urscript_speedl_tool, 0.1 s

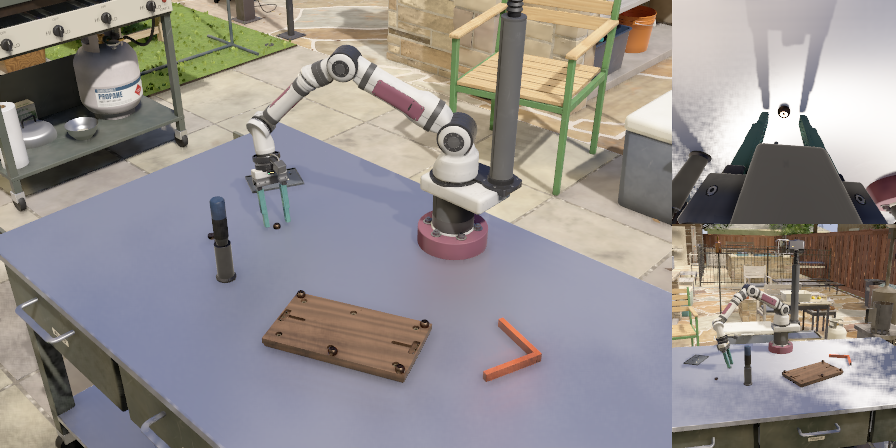R -184 1089 1803, 11 97 -24, 92 -1 39, 44. Camera 1114, -2 52 85, 100 3 0

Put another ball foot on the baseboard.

speedl(in_tool([0.005, -0.004, 0.016, 0.00, 0.00, 0.00]), a=5)
rq_move(113)
